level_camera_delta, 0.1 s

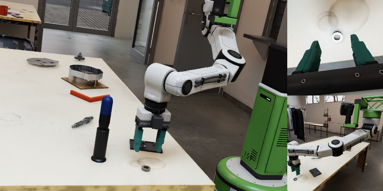R 94 481 1141, 0 100 0, 95 0 31, 60. Base. Camera 553, 5 27 96, 99 -17 0

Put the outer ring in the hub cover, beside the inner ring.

R505518492499501500500
